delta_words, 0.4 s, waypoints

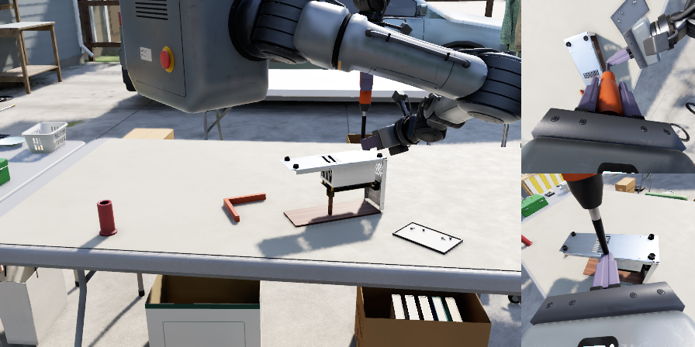R 267 407 1270, -53 45 72, 80 0 59, 0. L 259 254 1282, -1 100 0, -15 0 -99, 35. Base. Camera 642, -1 36 93, 100 2 0

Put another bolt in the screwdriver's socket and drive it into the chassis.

R right 1 tipaway 0 open 1 L right 1 up 2 near 1 cw 4 close 10 B500500500
